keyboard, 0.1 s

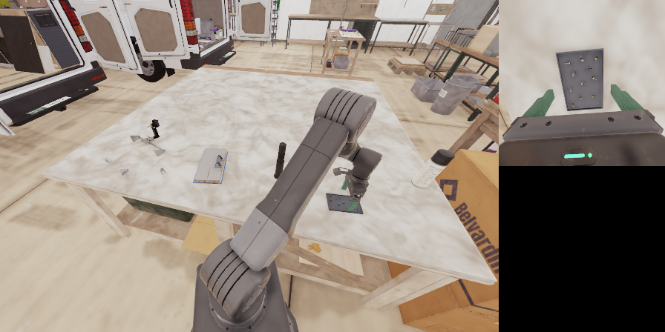R 440 685 527, 1 100 0, 15 0 99, 110. Base. Camera 735, 0 68 73, 100 0 0

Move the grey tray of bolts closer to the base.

> f8 w1
